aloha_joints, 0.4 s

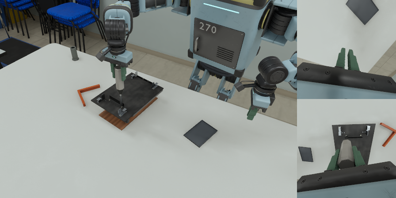R joints 103 24 -84 64 -94 94 27, 598 -188 280, 0 -1 -100, 23 -97 1, 33. L joints 96 67 -86 119 -95 88 -18, 399 322 231, 1 1 -100, -94 -35 -1, 9. Torso joints 490. Base. Camera 1107 371 826, -59 -46 -67, -63 77 3
[1.670, 1.163, -1.501, 2.073, -1.660, 1.544, -0.309, 0.08, 1.794, 0.418, -1.470, 1.118, -1.635, 1.647, 0.466, 0.30, 0.490, 0.000, 0.000, 0.000]

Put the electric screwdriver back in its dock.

[1.668, 1.162, -1.502, 2.073, -1.661, 1.543, -0.308, 0.09, 1.867, 0.431, -1.443, 1.107, -1.601, 1.728, 0.470, 0.01, 0.490, 0.000, 0.000, 0.000]
